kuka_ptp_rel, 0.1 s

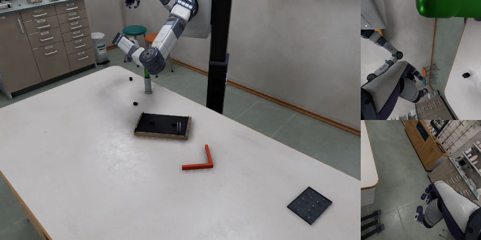R joints 41 41 -11 113 48 -103 17, 549 -300 340, 0 0 -100, 99 17 0, 9, tips 17 30 106, 18 65 108, 6 44 74, -10 40 66, -21 39 59. L joints 22 62 -38 120 109 -52 -123, 421 137 200, 56 -52 -64, 68 73 0, 15, tips 15 -26 124, 15 -68 125, 6 -44 74, -10 -40 66, -21 -39 59. Torso joints 747. Base. Camera -231 1634 856, 18 -79 -59, -98 -22 0

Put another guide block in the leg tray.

R: GRIP(9.5)
L: PTP_REL {A1 -0.87, A2 -0.93, A3 -1.55, A4 -2.12, A5 -0.05, A6 0.98, A7 -2.92}
L: GRIP(15.1)
